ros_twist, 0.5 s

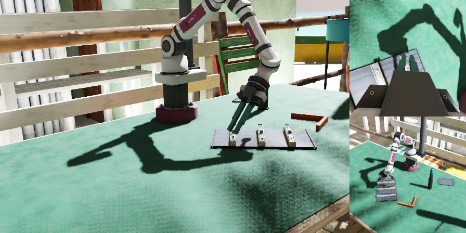R 401 -79 56, -5 -63 -78, -93 -27 27, 10. Camera 1165 -851 396, -78 56 -26, 60 80 -5

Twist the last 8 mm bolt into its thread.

twist: {linear: {x: 0.001, y: -0.002, z: -0.001}, angular: {x: 0.25, y: 0.60, z: 0.73}}
gripper: {position: 0.010}
